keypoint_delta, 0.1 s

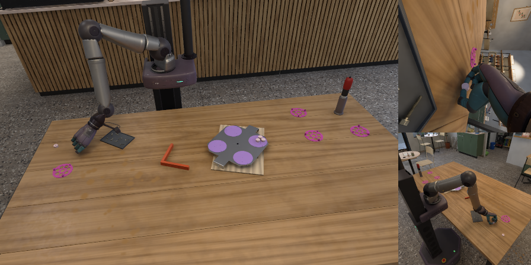R -623 872 997, -70 71 10, -14 0 -99, 7, tips 18 31 106, 18 62 108, 7 44 66, -10 41 59, -22 41 54. Base. Camera 877, -3 62 78, 100 4 0

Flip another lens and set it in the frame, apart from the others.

R484484502534529492535529500t500501499i501496499m500500500r500500501l501500500 B500500500
